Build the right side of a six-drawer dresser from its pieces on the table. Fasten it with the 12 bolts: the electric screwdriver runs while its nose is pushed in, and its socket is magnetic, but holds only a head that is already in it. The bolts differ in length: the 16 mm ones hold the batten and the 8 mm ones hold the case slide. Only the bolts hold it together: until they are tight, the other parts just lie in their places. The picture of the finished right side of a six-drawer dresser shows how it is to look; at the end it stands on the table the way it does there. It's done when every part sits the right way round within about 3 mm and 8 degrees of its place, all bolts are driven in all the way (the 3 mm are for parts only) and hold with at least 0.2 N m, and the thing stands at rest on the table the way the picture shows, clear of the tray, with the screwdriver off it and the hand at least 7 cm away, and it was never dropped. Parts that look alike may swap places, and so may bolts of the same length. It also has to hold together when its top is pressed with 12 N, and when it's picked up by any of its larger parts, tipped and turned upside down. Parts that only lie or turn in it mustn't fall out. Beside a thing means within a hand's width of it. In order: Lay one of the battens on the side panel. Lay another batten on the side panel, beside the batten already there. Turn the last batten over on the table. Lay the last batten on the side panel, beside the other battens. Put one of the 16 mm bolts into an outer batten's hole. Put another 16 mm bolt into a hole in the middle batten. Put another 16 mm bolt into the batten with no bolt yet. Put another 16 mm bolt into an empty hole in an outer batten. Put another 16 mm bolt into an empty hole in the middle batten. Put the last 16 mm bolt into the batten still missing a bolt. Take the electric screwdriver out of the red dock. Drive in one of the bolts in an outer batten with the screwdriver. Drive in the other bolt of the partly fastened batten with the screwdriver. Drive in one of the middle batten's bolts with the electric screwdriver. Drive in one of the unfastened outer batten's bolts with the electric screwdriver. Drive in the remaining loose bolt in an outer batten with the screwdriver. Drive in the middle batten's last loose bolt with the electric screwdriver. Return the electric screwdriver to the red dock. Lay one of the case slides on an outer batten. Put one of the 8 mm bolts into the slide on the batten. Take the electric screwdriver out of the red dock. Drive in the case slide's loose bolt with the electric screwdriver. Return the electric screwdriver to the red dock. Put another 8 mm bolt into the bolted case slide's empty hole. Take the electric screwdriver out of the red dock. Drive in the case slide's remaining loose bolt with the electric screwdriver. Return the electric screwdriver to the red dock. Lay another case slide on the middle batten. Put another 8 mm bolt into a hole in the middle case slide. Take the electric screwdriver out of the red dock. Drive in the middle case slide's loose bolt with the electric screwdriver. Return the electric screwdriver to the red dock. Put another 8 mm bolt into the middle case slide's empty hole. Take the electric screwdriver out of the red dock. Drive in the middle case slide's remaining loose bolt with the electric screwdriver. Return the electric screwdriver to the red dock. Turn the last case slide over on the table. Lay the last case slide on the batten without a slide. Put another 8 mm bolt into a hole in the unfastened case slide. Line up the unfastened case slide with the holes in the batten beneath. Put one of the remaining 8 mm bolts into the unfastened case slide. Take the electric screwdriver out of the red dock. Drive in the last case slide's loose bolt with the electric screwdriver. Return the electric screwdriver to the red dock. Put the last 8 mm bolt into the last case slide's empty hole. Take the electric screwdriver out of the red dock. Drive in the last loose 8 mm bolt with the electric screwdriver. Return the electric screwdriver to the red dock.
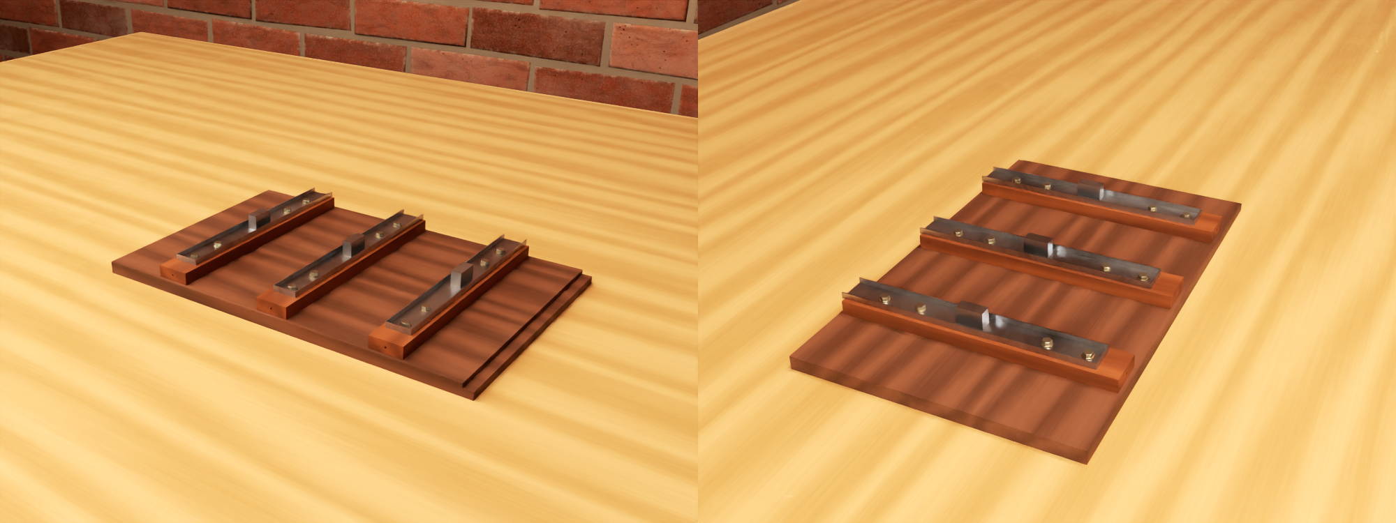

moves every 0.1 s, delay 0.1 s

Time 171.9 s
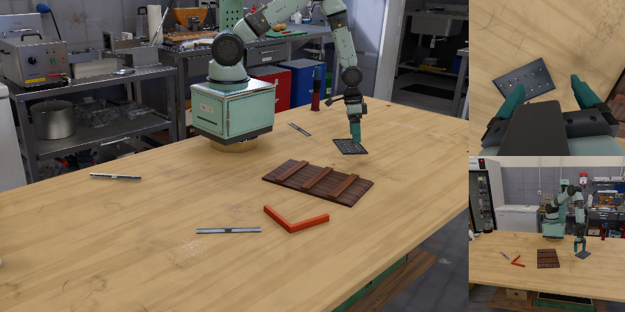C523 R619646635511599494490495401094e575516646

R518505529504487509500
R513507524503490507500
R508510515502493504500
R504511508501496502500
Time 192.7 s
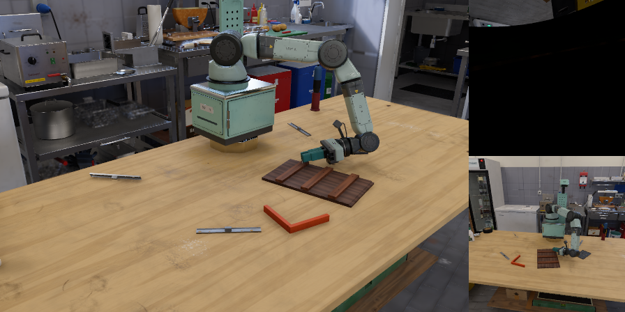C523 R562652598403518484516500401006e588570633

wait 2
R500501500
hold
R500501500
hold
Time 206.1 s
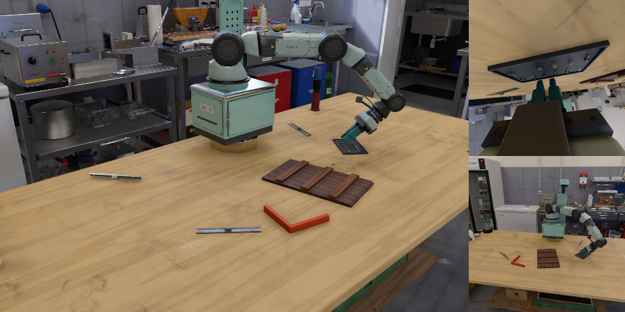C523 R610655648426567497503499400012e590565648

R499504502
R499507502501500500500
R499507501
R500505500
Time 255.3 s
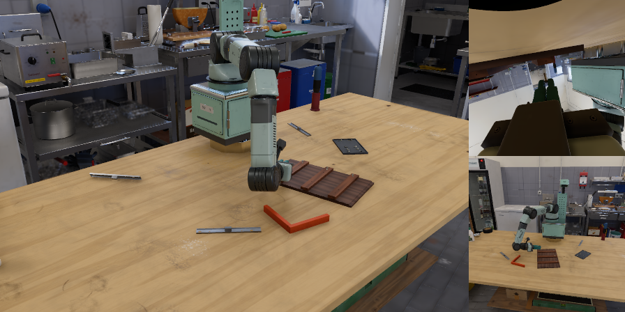C523 R543648572536522591407500537006e520565560

R500504500
hold
hold
hold
hold
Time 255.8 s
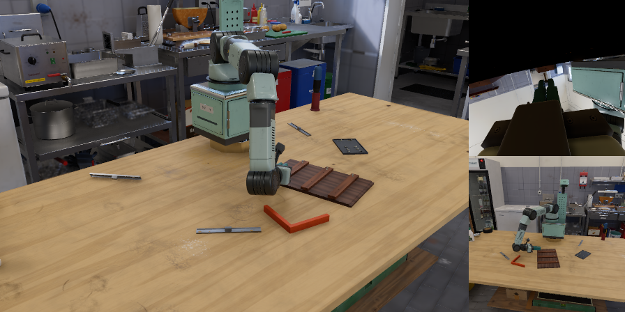C523 R543649572536522591407500537006e520566560

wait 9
R500501500
R500503501499500499500
R500503501
R500502500
hold
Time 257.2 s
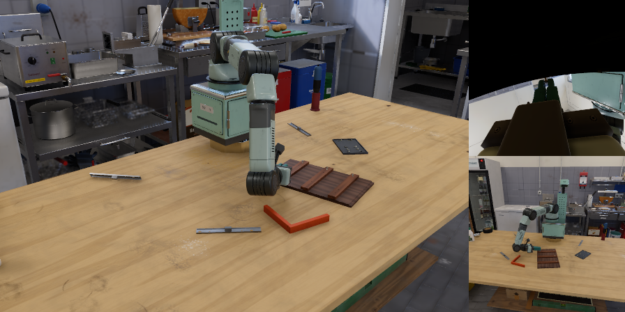C523 R543650572536523591407501537006e520566560

R500501500
hold
hold
R500501500
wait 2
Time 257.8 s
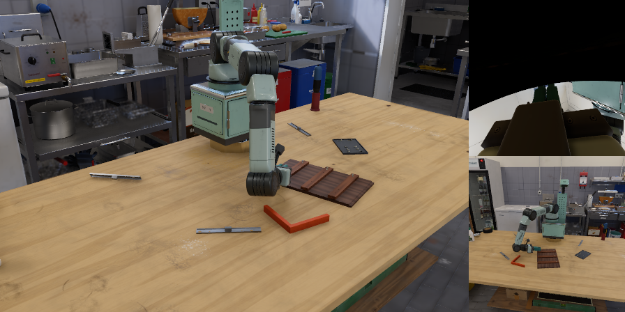C523 R543651572536523591407501537006e520567560

hold
R500501500
hold
hold
hold
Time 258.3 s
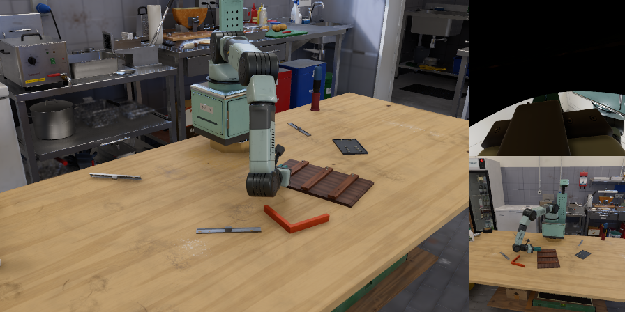C523 R543651572536523591407501537006e520567560

R500501500
hold
R500501500
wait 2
R500501500
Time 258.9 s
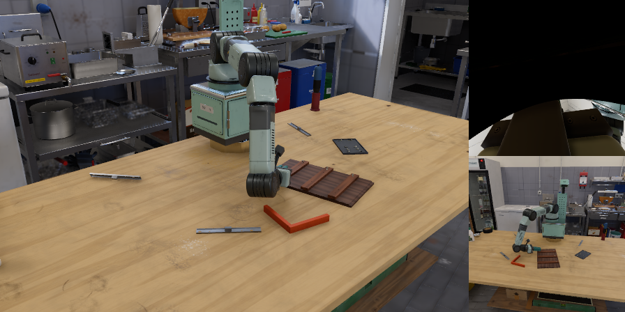C523 R543651572536523591407501537006e520568560

hold
R500501500
hold
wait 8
R500501500500500500515e479499496
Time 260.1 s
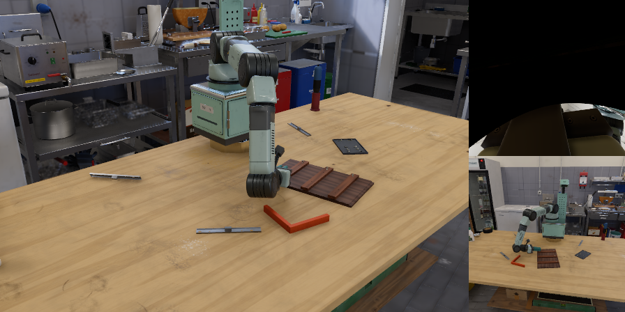C523 R543651572536522591407501537006e520568560

R500500500500500500510
R500499500
hold
R500499499
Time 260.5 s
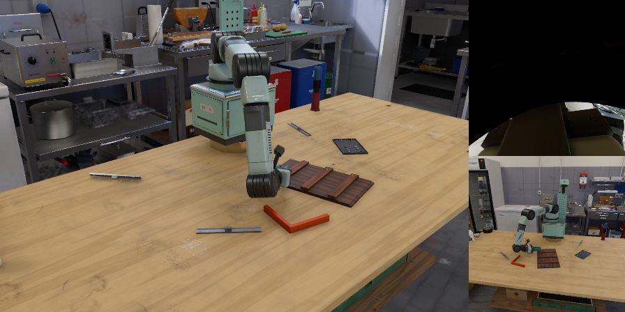C523 R543651572536522591407501536016e515567559

hold
hold
hold
hold
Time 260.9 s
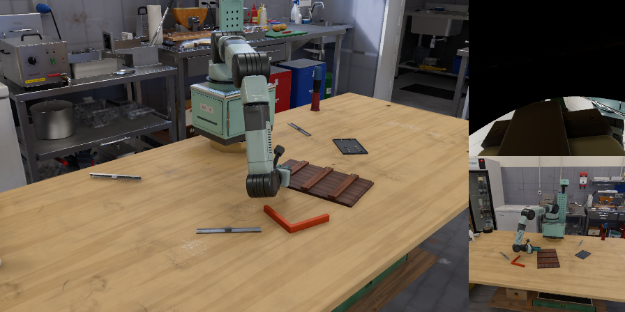C523 R543651572536522591407501537016e515567559

hold
hold
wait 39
R500495501
R501486502499500500500
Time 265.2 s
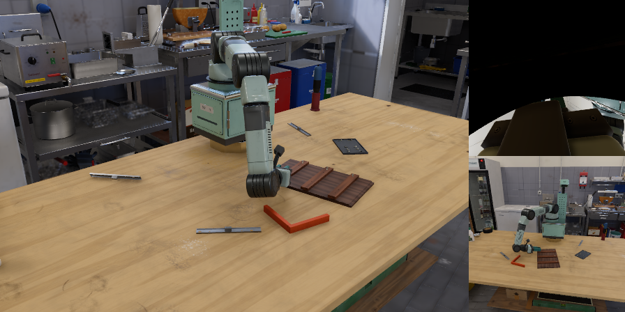C523 R543651572536522591407501537016e515567559

R507480506496497499484
R517480513491491496500
R524485520486486493500
R528491525484483492500
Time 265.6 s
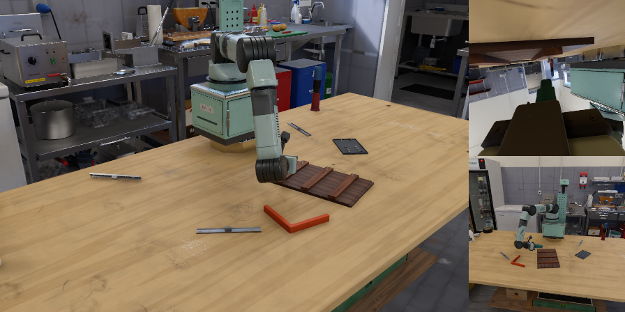C523 R550642578527532591404511525000e521552562

R527497526484482492500
R528501526484482491500
R529503525484481490500
R528504523485481490500
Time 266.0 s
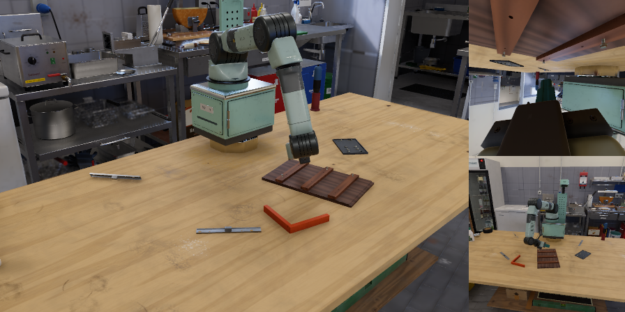C523 R562642589508551585404526493000e534540569

R529504524485480489500
R529504525485480489500
R528504525486479490500
R527504524487479490500
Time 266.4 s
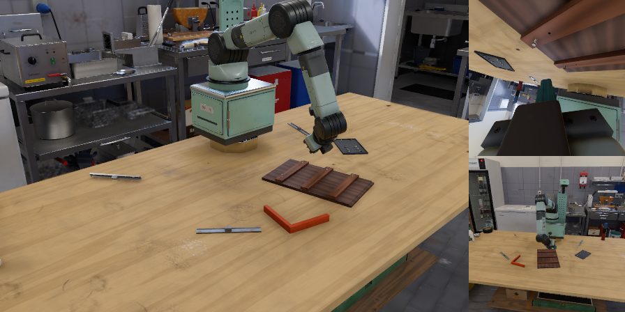C523 R574644599493569572416536458000e546532579

R528503525488479489500
R528502526489479489500
R528502527489479490500
R530501527489479490500
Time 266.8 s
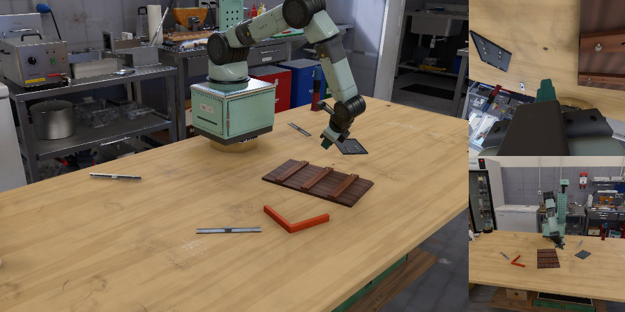C523 R587645611484582555441537428000e557527591

R530501527490479490500
R529501529490478490500
R527501529491479490500
R527501530491479490500
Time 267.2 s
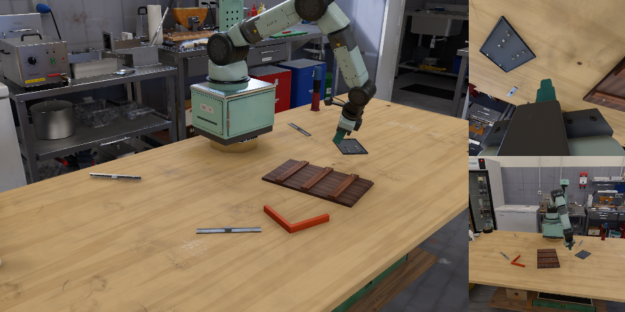C523 R599646623482591537474532409000e566523606

R526500531491479491500
R525499533492479491500
R525499536492479491500
R525502537492480491500
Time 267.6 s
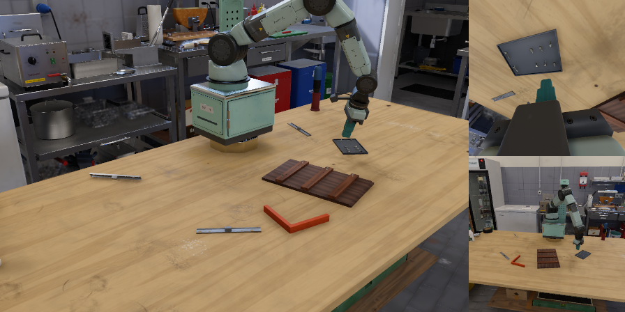C523 R611646638486597520509521403000e573521623

R525504537492480491500
R523506536493480492500
R521509536493481492500
R518512533494484493500
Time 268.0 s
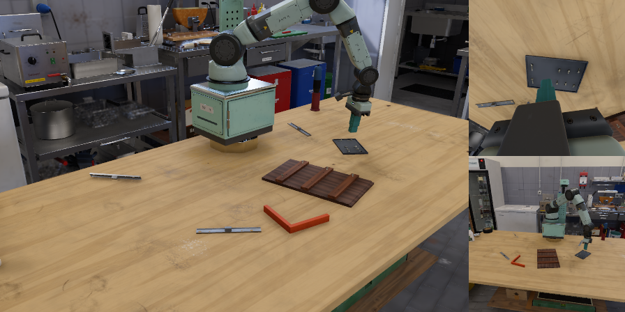C523 R621648654495600506539508408000e578523640

R514513526495488495500
R510516519496491496500
R506516511498494497500
R502513505
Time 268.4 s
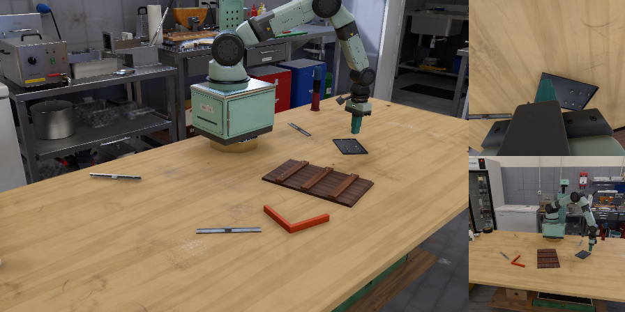C523 R625655663500600500552500415000e581528651

R500509501
R500504500
hold
hold
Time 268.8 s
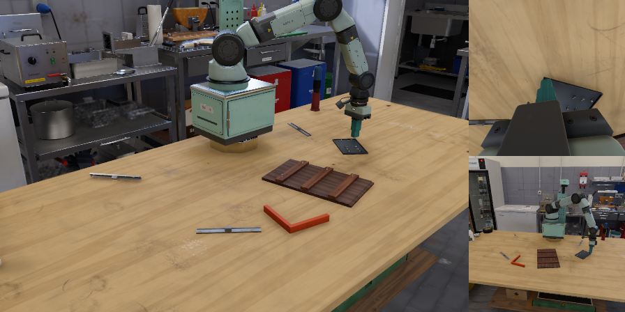C523 R626657663500600500553500415000e582530651

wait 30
R500501500
R500504501
R500505502
R501505501
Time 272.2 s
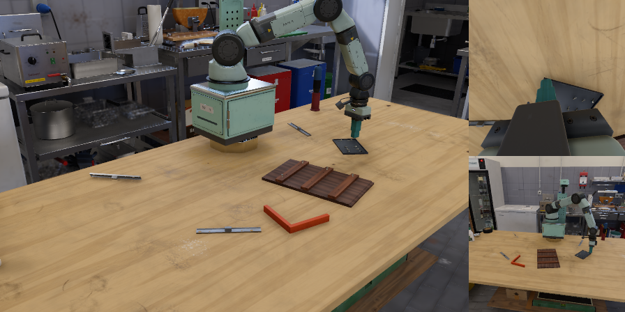C523 R625658663500600500553500415000e583531651

R501505501
R500504501
hold
R499500499
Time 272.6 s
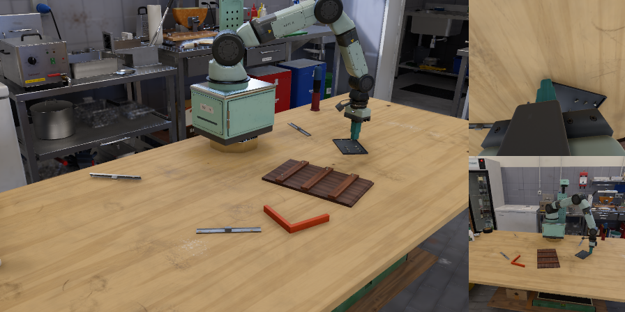C523 R626660664500600500553500415000e583532652

R497500498
R496501497
R495501496
R495500496
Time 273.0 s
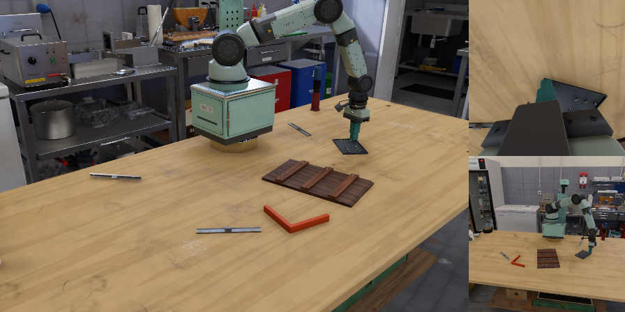C523 R624660663501600500553500415000e583532651

R495500497
R495500498
R495500497
R495500497
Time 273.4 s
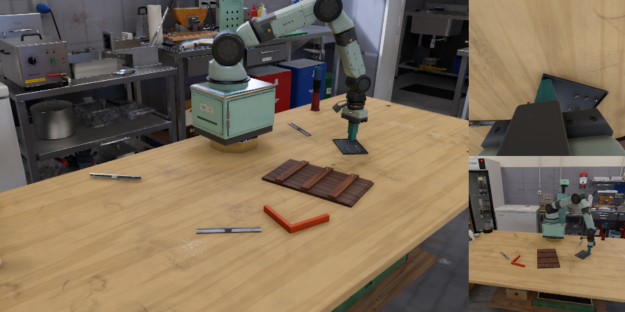C523 R622660662500600500553500415000e583531651

R495500498
R495500498
R496500497
R497500497
